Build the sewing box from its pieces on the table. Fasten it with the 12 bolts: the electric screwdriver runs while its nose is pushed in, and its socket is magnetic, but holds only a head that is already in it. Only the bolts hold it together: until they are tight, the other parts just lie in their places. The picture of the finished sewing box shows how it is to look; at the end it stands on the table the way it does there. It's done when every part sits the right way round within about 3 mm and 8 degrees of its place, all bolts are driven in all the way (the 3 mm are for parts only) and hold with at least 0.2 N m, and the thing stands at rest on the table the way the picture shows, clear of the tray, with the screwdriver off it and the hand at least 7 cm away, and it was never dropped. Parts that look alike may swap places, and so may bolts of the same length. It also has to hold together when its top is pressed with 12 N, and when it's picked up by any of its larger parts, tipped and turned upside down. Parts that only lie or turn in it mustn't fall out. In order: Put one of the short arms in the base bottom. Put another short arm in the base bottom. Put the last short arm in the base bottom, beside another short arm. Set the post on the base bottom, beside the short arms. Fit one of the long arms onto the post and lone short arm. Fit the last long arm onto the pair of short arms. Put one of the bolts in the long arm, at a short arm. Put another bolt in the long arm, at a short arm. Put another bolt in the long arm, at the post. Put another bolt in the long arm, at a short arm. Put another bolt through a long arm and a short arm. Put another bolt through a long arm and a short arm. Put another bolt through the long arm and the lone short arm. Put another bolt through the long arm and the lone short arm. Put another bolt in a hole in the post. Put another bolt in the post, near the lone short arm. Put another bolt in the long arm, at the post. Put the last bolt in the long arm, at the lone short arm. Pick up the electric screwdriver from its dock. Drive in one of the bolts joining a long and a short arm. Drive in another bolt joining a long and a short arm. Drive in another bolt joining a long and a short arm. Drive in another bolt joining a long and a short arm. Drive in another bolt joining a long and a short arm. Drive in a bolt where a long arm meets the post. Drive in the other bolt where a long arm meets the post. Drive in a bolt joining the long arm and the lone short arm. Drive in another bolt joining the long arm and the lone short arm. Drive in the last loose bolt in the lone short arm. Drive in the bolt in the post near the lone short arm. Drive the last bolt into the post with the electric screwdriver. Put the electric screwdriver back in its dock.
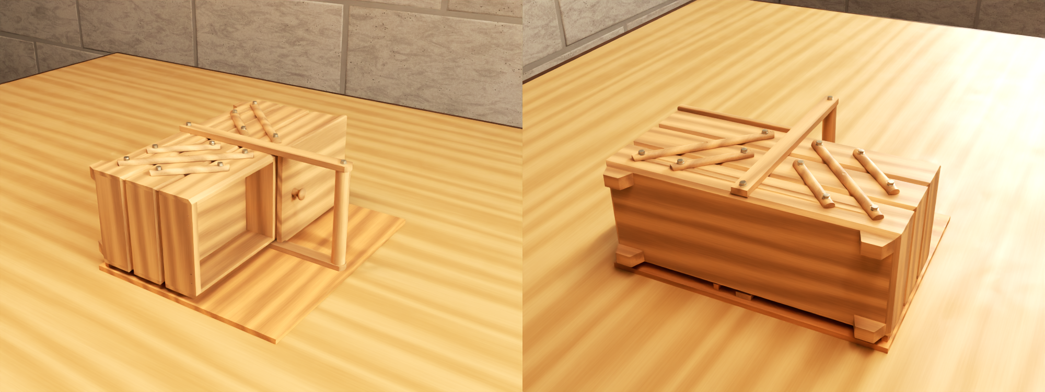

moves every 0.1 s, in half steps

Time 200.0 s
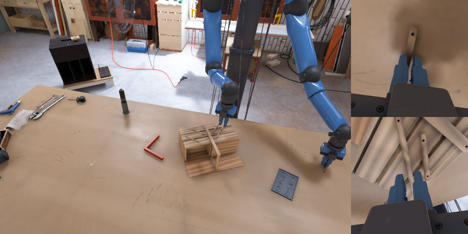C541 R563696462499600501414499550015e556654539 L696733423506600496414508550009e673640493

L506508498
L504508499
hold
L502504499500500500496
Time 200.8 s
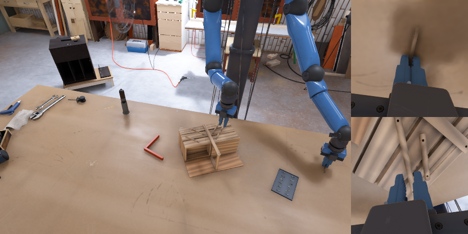C541 R563696462499600501414499550015e556654539 L697734422506600496414507551004e674638491

hold
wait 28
R501500497500500500507
R500496494499496498500 L502490499
R498492490497490497500 L500472500
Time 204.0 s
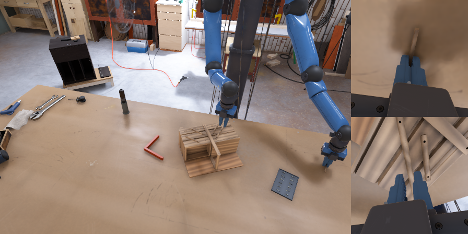C541 R563696461500600501412500548016e555654538 L697732422506600496414507550005e674639492

R496486484492482497500 L487458501499498503500
R496480480490476496500 L470452501499496509500
R495476476486472493500 L443450503499494518500
R495476472484468493500 L417448503495492526500
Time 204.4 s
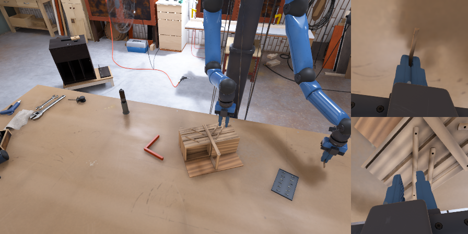C541 R562692456505600492405507530022e554654537 L688722422497600495412499547005e670646499

R495476472484468493500 L405448506496490527500
R496476474486468493500 L403448506497490529500
R494476474486468493500 L402448507496490532500
R496476474486470493500 L402448507496490532500
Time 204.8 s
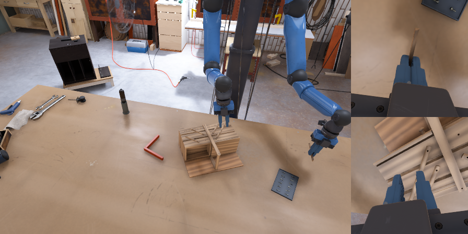C541 R561686450513598484401514505022e552653536 L667710423475596490410481540005e666652506

R496474474486470493500 L401448505496490532500
R497474475486468493500 L399448502496490532500
R496474474486468493500 L399452502496490532500
R496476474486468493500 L398456504496490532500
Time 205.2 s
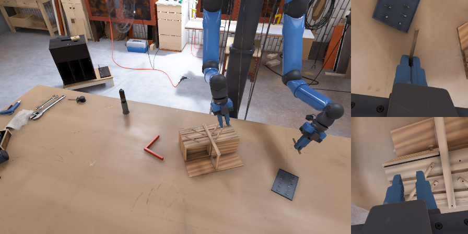C541 R560681444524595479404519479022e550651533 L645700424455588483414463534005e661655511

R494476474486470493500 L396460505496490534500
R496480478486472493500 L395464506496490534500
R503498480489476494500 L391466507494488535500
R509516479492484497500 L390468510494488535500
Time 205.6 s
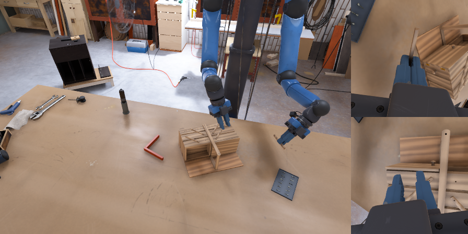C541 R560679439533591476411521459022e547648529 L621692425437573476423443529005e657658517

R513528484495492498500 L391472507494488535500
R513530488 L394480504495488536500
R507520495 L394486504495488536500
L395488506494488535500
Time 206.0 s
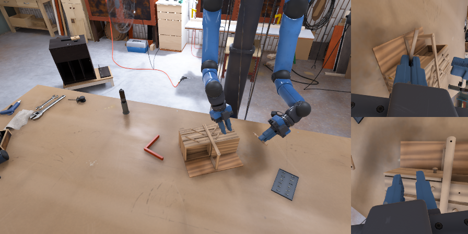C541 R562684437534591475412521456022e547648529 L598688426423554467438426525005e653661523

R501500502500500500500 L395490506494488535500
L395492506494488535500
L399494506494488535500
L408492507494490533500
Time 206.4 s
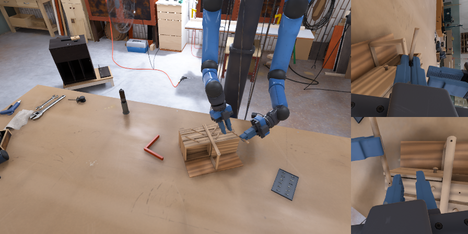C541 R562684437534591475413521456022e547648529 L575686427415532458456413524005e648662527

L429494505495492526500
L453496502498494516500
L475496502499496509500
L492498501
